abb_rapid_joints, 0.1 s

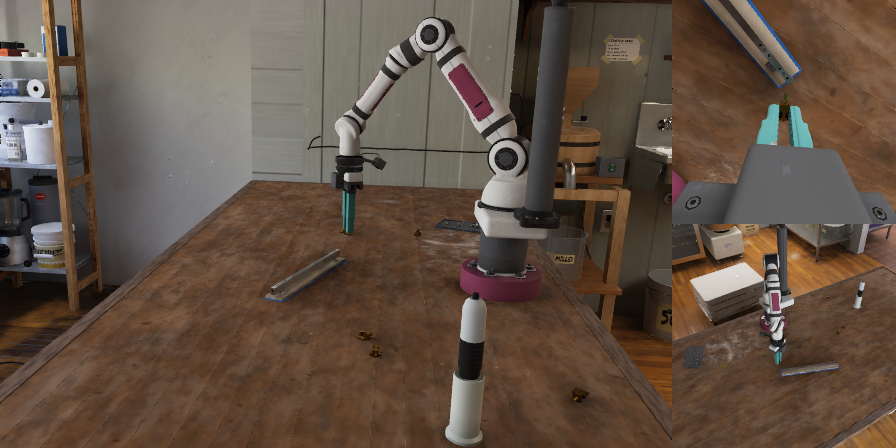R joints 24 32 111 -12 44 -60, 345 -151 83, -1 0 -100, 42 -91 0, 11. Camera 251 1308 470, 8 -96 -25, -100 -9 2
MoveAbsJ [23.6,31.6,110.8,-11.6,43.8,-60.0], vmax, fine, tool0;
g_MoveTo 10.8;

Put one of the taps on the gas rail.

MoveAbsJ [22.2,32.7,108.5,-11.8,45.1,-40.7], vmax, fine, tool0;
g_MoveTo 0.0;
